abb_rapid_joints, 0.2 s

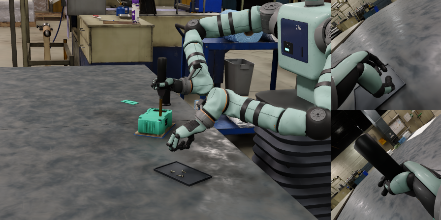R joints 78 45 -105 108 -1 -97 -115, 565 -78 196, 70 72 2, 72 -70 -2, 0, tips 13 50 97, 19 38 103, 3 27 98. L joints 34 37 -40 102 35 -83 105, 545 167 48, 17 -26 -95, -92 -38 -6, 5, tips 14 -26 90, 15 -53 91, 5 -36 62. Torso joints 247. Base. Camera 919 1482 566, -24 -93 -27, -97 24 3
T_ROB_R: MoveAbsJ [77.7,44.9,-105.1,107.6,-0.5,-97.0,-114.6], vmax, fine, tool0;
T_ROB_R: g_MoveTo 0.0;
T_ROB_R: Set_thumb [12.7,49.6,96.6];
T_ROB_R: Set_index [19.0,38.4,102.5];
T_ROB_R: Set_middle [3.4,26.5,98.4];
T_ROB_L: MoveAbsJ [34.4,37.5,-39.6,102.2,35.3,-82.8,105.1], vmax, fine, tool0;
T_ROB_L: g_MoveTo 5.5;
T_ROB_L: Set_thumb [14.3,-26.3,90.0];
T_ROB_L: Set_index [15.0,-52.6,91.4];
T_ROB_L: Set_middle [5.3,-36.1,62.5];
Set_torso [247.0];
Set_base [0.0,0.0,0.0];

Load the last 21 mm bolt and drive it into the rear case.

T_ROB_R: MoveAbsJ [77.9,45.0,-105.1,107.8,-0.2,-97.0,-114.9], vmax, fine, tool0;
T_ROB_R: Set_thumb [14.6,63.2,88.1];
T_ROB_R: Set_index [14.6,24.9,95.1];
T_ROB_R: Set_middle [2.4,23.6,96.3];
T_ROB_L: MoveAbsJ [33.2,37.2,-36.6,100.6,36.3,-93.1,111.1], vmax, fine, tool0;
T_ROB_L: g_MoveTo 5.2;
T_ROB_L: Set_thumb [14.3,-26.1,90.0];
T_ROB_L: Set_index [14.9,-52.5,91.3];
T_ROB_L: Set_middle [5.2,-36.2,62.7];
Set_base [0.0,0.1,0.0];
